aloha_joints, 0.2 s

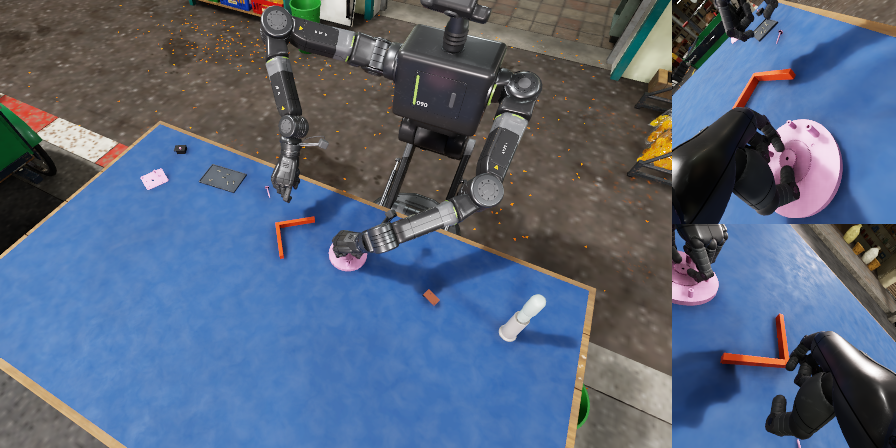R joints -44 118 20 118 49 -29 69, 460 -327 87, 0 0 -100, 99 16 0, 21, tips 17 22 106, 17 71 108, 6 44 74, -10 40 66, -21 39 60. L joints 71 3 -72 48 96 -63 -60, 545 -87 19, -1 -5 -100, 6 100 -5, 10, tips 17 -29 107, 18 -63 108, 6 -45 63, -10 -43 56, -22 -42 51. Torso joints 251. Base. Camera 1137 177 1065, -52 -27 -81, -44 90 -1
[1.232, 0.049, -1.263, 0.843, 1.680, -1.092, -1.054, 0.11, 0.017, -0.029, 0.107, 0.018, -0.063, 0.108, 0.006, -0.045, 0.063, -0.010, -0.043, 0.056, -0.022, -0.042, 0.051, -0.765, 2.062, 0.347, 2.051, 0.853, -0.507, 1.201, 0.21, 0.017, 0.022, 0.106, 0.017, 0.071, 0.108, 0.006, 0.044, 0.074, -0.010, 0.040, 0.066, -0.021, 0.039, 0.060, 0.251, 0.000, 0.000, 0.000]

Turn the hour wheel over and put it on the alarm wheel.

[1.230, 0.048, -1.263, 0.842, 1.678, -1.091, -1.054, 0.00, 0.017, -0.031, 0.105, 0.019, -0.056, 0.105, 0.006, -0.045, 0.062, -0.010, -0.043, 0.056, -0.021, -0.042, 0.051, -0.766, 2.062, 0.347, 2.051, 0.853, -0.506, 1.200, 0.21, 0.017, 0.022, 0.106, 0.017, 0.071, 0.108, 0.006, 0.044, 0.074, -0.010, 0.040, 0.066, -0.021, 0.039, 0.060, 0.251, 0.000, 0.000, 0.000]
